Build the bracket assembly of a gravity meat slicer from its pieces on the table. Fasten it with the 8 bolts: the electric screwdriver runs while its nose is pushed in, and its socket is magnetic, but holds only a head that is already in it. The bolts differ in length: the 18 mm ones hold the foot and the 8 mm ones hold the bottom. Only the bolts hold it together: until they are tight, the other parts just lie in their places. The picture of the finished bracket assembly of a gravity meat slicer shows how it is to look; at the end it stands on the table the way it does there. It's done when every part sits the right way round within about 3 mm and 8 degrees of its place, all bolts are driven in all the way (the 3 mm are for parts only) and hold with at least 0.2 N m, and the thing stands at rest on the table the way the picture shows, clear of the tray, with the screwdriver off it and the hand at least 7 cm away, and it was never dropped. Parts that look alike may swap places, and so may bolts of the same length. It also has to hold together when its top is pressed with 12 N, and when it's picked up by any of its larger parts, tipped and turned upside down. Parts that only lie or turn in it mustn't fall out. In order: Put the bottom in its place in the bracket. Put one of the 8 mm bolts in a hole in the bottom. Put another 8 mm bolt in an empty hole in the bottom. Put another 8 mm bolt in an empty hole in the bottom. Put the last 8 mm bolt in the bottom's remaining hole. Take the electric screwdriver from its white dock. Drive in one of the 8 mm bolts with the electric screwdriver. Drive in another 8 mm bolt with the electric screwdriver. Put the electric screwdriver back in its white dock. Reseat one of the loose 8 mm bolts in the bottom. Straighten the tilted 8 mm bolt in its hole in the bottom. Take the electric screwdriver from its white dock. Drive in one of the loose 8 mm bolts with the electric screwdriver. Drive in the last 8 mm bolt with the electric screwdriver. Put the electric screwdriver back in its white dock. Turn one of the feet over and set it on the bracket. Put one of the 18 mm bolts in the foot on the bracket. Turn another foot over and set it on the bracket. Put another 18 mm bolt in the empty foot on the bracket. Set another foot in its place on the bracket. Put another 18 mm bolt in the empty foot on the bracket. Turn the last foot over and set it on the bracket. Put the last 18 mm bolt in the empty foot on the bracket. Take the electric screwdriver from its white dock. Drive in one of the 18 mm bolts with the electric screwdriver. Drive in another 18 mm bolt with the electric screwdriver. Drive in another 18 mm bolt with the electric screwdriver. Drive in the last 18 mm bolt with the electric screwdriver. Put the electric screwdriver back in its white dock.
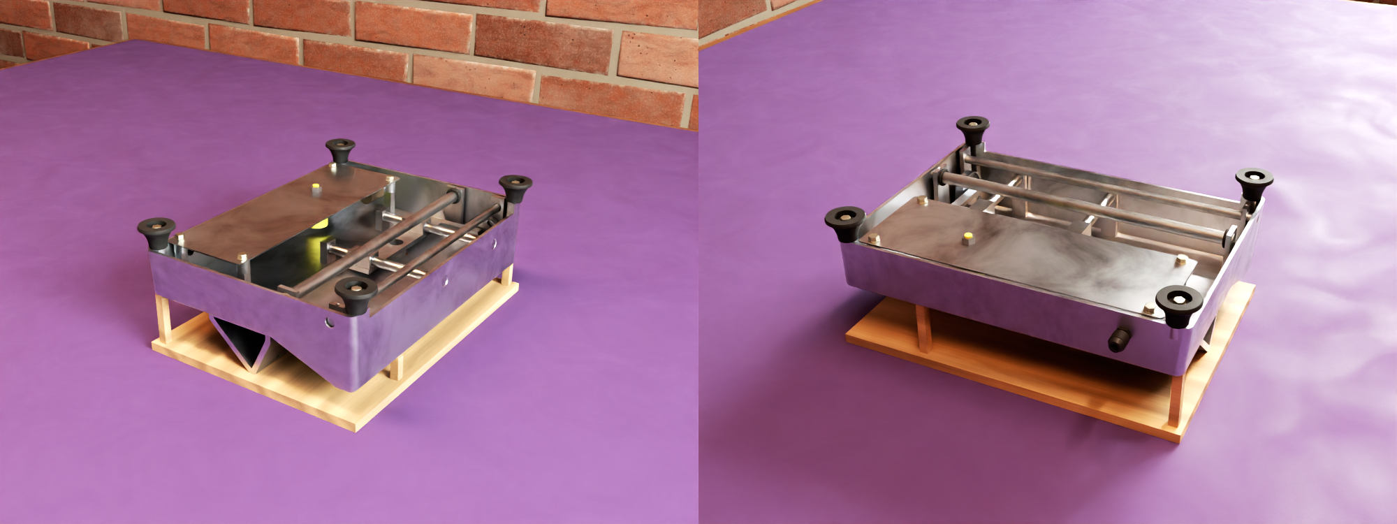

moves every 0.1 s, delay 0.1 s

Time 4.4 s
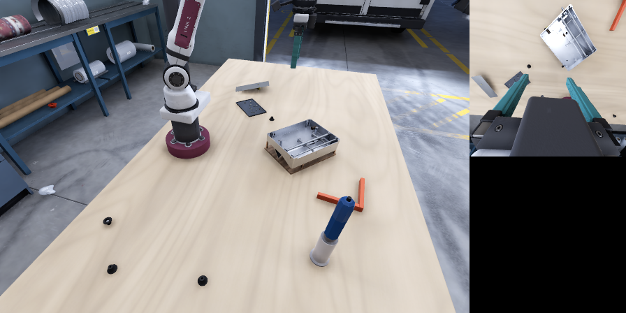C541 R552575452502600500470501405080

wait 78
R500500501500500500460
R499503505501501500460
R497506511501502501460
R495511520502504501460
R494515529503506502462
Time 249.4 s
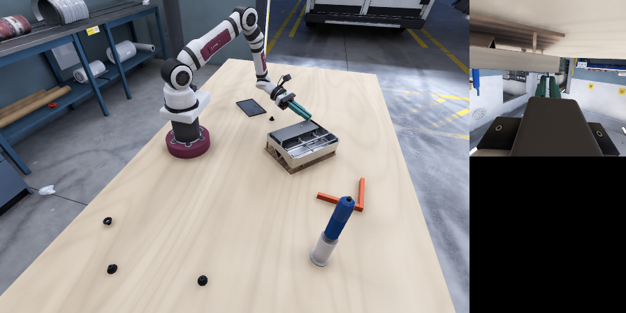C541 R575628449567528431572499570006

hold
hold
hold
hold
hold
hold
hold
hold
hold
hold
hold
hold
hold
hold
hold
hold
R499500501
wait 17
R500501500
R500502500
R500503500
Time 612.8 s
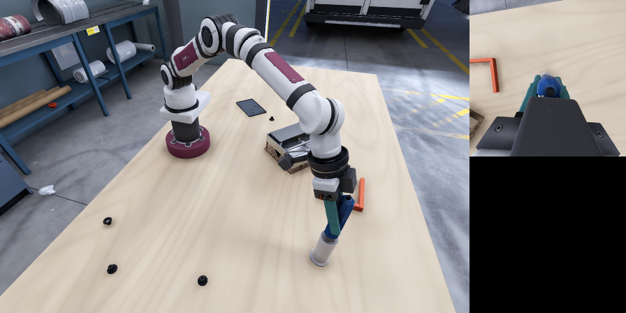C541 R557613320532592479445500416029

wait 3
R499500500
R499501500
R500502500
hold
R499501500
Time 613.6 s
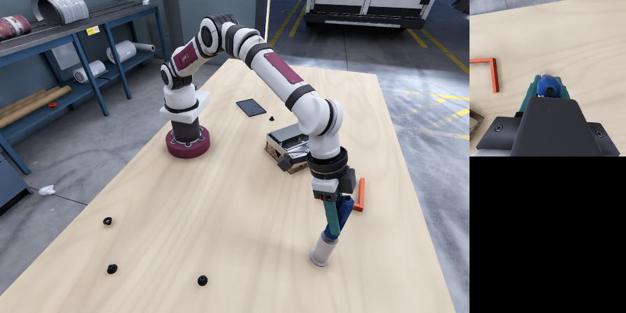C541 R557614320533592479445501416029

hold
hold
hold
hold
hold
hold
R499501500
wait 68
R499501500500500501521
hold
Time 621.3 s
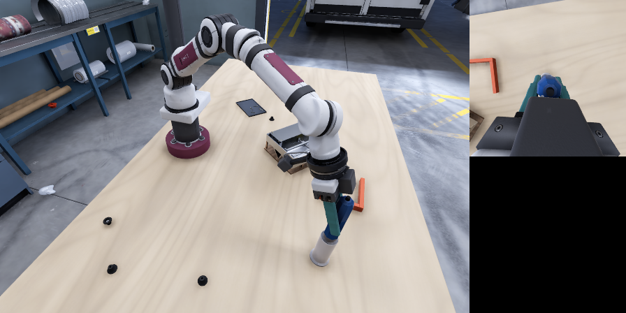C541 R557614320533592479445500416029

hold
R500501500
hold
hold
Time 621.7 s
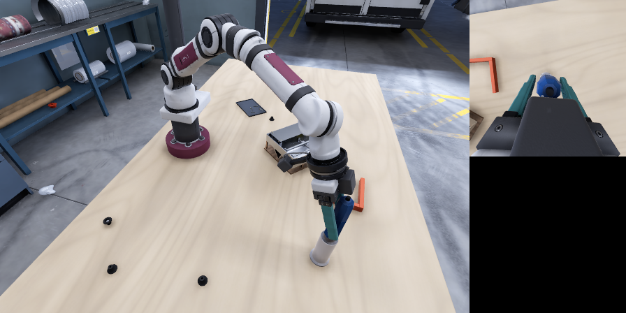C541 R557614320532592479445500416050

R499499501500500500508
R499495502
R497489502
R495482503
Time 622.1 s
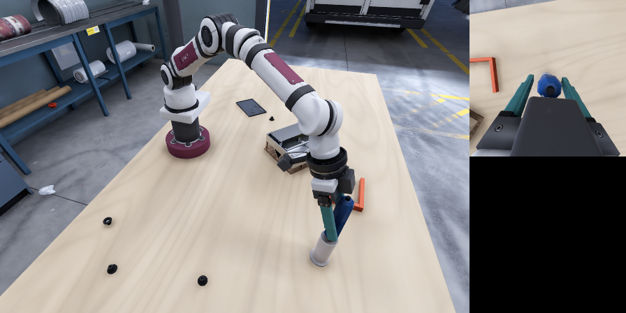C541 R557613320532592479445500416058

R492475505
R488467508
R486461510
R486458511
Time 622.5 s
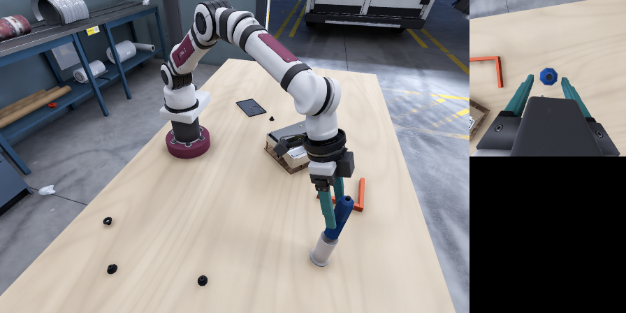C541 R553601323533592479445500416058

R484460508500499500478
R479471501500496498500
R471488494499494496500
R464510490499492494500
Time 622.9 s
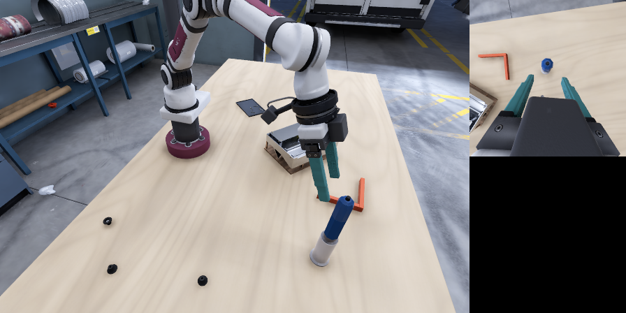C541 R546587325534591479447500415053

R459525487498490493500
R457531486498490493500
R456532486498490493500
R456532485497490493500
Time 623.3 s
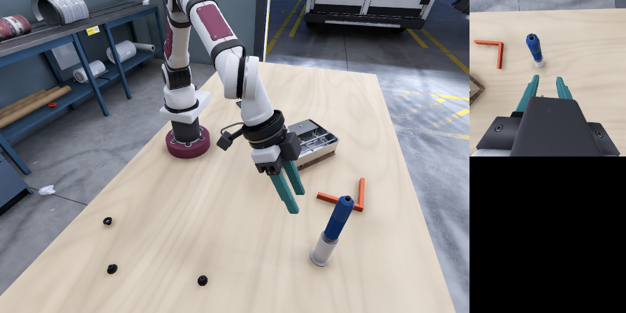C541 R530595320546587482459503409036

R456532485497490493500
R456533486497490493500
R456533487497490494500
R455530488497490494500
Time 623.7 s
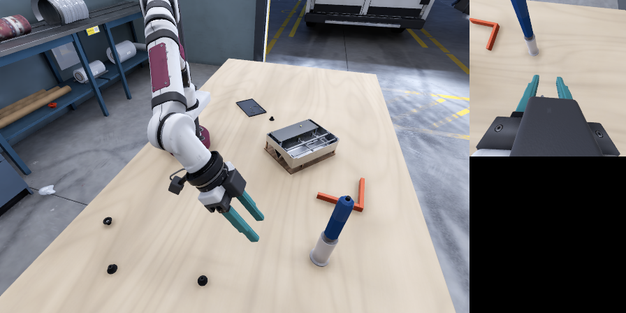C541 R509611313559580487475503403036

R455528488497490493500
R456528488497491493500
R461526489498492494500
R469521492498494496500
